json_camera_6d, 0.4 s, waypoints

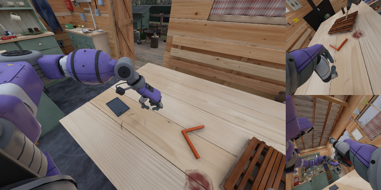R 206 197 163, -92 -24 32, 25 -97 0, 0, tips 67 94 80, 21 33 67, 5 33 68, -11 32 65. L 36 68 451, -1 73 69, -99 -10 9, 4, tips 18 -33 106, 18 -61 108, 6 -44 74, -10 -40 66. Base. Head 36 43. Camera 502, 0 -73 -69
{"right": {"position": [0.206, 0.197, 0.163], "rotation": [-0.310, -0.079, -0.947, 0.248, -0.969, 0.000], "gripper": 0.000, "thumb": [0.067, 0.094, 0.080], "index": [0.021, 0.033, 0.067], "middle": [0.005, 0.033, 0.068], "ring": [-0.011, 0.032, 0.065]}, "left": {"position": [0.036, 0.068, 0.451], "rotation": [-0.135, 0.681, -0.720, -0.991, -0.100, 0.091], "gripper": 0.004, "thumb": [0.018, -0.033, 0.106], "index": [0.018, -0.061, 0.108], "middle": [0.006, -0.044, 0.074], "ring": [-0.010, -0.040, 0.066]}, "base": [0.000, 0.000, 0.000], "head": [0.624, 0.757]}

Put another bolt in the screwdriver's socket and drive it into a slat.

{"right": {"position": [0.290, 0.198, 0.107], "rotation": [-0.081, -0.301, -0.950, 0.445, -0.864, 0.236], "gripper": 0.000, "thumb": [0.064, 0.096, 0.079], "index": [0.021, 0.033, 0.064], "middle": [0.005, 0.036, 0.060], "ring": [-0.012, 0.036, 0.058]}, "left": {"position": [0.036, 0.068, 0.451], "rotation": [-0.135, 0.681, -0.720, -0.991, -0.101, 0.090], "gripper": 0.004, "thumb": [0.018, -0.033, 0.106], "index": [0.018, -0.061, 0.108], "middle": [0.006, -0.044, 0.074], "ring": [-0.010, -0.040, 0.066]}, "base": [0.000, 0.000, 0.000], "head": [0.622, 0.757]}
